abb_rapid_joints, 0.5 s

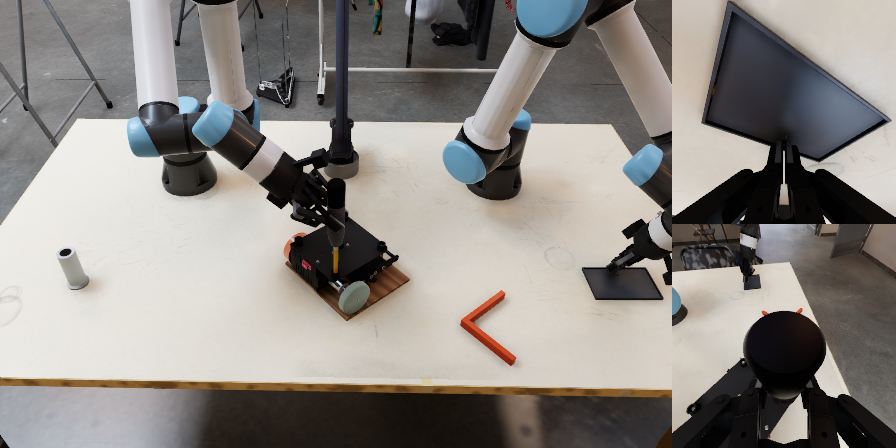R joints 12 6 118 149 44 -57, 514 -8 257, 13 76 -63, 98 -17 0, 33. L joints -47 16 120 112 96 167, 405 631 31, -34 -22 -92, 54 -84 0, 2. Camera 1334 13 937, -76 -2 -65, -2 100 0
T_ROB_R: MoveAbsJ [12.1,6.1,118.0,148.8,43.9,-57.2], vmax, fine, tool0;
T_ROB_R: g_MoveTo 32.9;
T_ROB_L: MoveAbsJ [-47.3,16.0,119.8,112.3,95.7,166.8], vmax, fine, tool0;
T_ROB_L: g_MoveTo 1.8;

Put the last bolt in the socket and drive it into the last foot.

T_ROB_R: MoveAbsJ [12.0,6.5,118.6,150.3,43.8,-57.1], vmax, fine, tool0;
T_ROB_R: g_MoveTo 23.2;
T_ROB_L: g_MoveTo 0.0;
